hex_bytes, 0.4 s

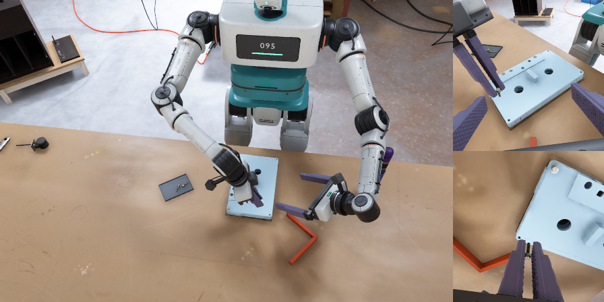R 46 1106 623, 36 93 4, -9 -1 100, 11. L 153 1056 628, -65 53 54, 64 0 77, 128. Base. Camera 1210, -4 80 60, 100 5 0

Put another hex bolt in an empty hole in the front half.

7B97439E98095C77EBFFF800800800800800800004800800800
